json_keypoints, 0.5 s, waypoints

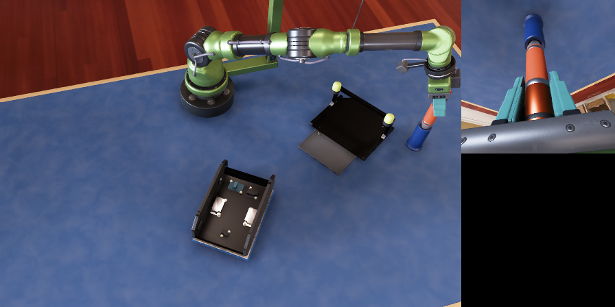R 345 559 180, 19 30 -94, -85 53 0, 34. Camera 962 -178 1086, -55 15 -82, 26 97 0
{"arm": {"points": [323.1, 522.9, 292.3, 368.6, 544.4, 180.1, 322.3, 573.1, 180.0]}}

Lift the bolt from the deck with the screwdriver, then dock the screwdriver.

{"arm": {"points": [323.5, 522.8, 292.6, 377.0, 539.6, 180.5, 315.4, 577.8, 180.2]}}
